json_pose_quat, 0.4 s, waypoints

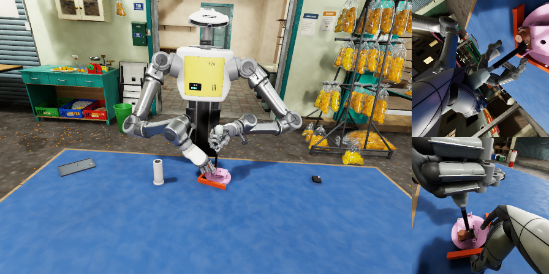R 511 41 55, -44 27 -86, 70 70 -14, 43, tips 12 10 131, 16 91 132, 7 47 80, -11 44 71. L 558 78 190, 97 -21 -10, 22 97 10, 0, tips 18 -47 133, 18 -60 134, 7 -42 81, -10 -39 76. Base. Camera 1391 39 628, -90 -1 -43, -3 100 5
{"right": {"position": [0.511, 0.041, 0.055], "rotation": [0.262, -0.387, -0.883, -0.036], "gripper": 0.043, "thumb": [0.012, 0.010, 0.131], "index": [0.016, 0.091, 0.132], "middle": [0.007, 0.047, 0.080], "ring": [-0.011, 0.044, 0.071]}, "left": {"position": [0.558, 0.078, 0.190], "rotation": [0.669, 0.117, 0.733, -0.036], "gripper": 0.000, "thumb": [0.018, -0.047, 0.133], "index": [0.018, -0.060, 0.134], "middle": [0.007, -0.042, 0.081], "ring": [-0.010, -0.039, 0.076]}, "base": [0.000, 0.000, 0.000]}

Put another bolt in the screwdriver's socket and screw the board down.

{"right": {"gripper": 0.042, "thumb": [0.012, 0.011, 0.131], "ring": [-0.011, 0.044, 0.070]}, "left": {"position": [0.558, 0.077, 0.191], "rotation": [0.667, 0.117, 0.735, -0.036], "thumb": [0.018, -0.050, 0.132], "index": [0.018, -0.056, 0.133], "middle": [0.007, -0.043, 0.076], "ring": [-0.010, -0.042, 0.069]}}
